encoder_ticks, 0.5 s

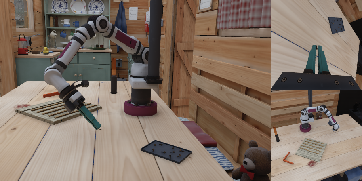R joints -39 57 82 13 86 -39, 215 351 819, -65 23 -73, -32 79 53, 6. Camera 188 1221 1149, -13 -97 -22, -99 12 2
1610,2699,2976,2192,3022,1600,6

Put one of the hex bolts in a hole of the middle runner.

1789,2622,3087,2233,2927,1358,0
